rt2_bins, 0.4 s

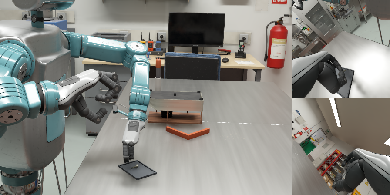R 401 -421 1093, 64 44 -64, 52 37 77, 15, tips 17 26 106, 17 68 108, 7 44 74. L 388 -31 784, -5 0 -100, 1 100 0, 0, tips 18 -40 105, 19 -55 107, 7 -45 62. Base. Camera 521 -1184 1323, -6 96 -26, 100 7 2

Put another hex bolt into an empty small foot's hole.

0 128 128 128 128 128 128 214 128 128 128 128 128 128 128 128 128 128 128 142 128 128 128 255 128 128 128 129 129 127 128 128 128 128 128 128
